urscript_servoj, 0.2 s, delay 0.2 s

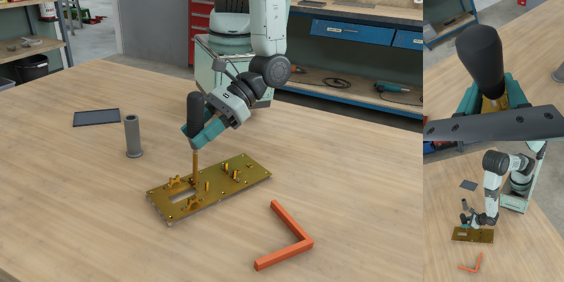R joints -74 50 9 119 -106 60 -16, 246 405 157, 83 18 -54, 22 -98 2, 41. Camera 400 960 506, -28 -80 -53, -95 31 4
servoj([-1.2836, 0.8744, 0.1564, 2.0857, -1.8416, 1.0542, -0.2769])
rq_move(143)

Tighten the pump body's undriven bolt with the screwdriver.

servoj([-1.2844, 0.8766, 0.1553, 2.0858, -1.8469, 1.0569, -0.2686])
rq_move(251)
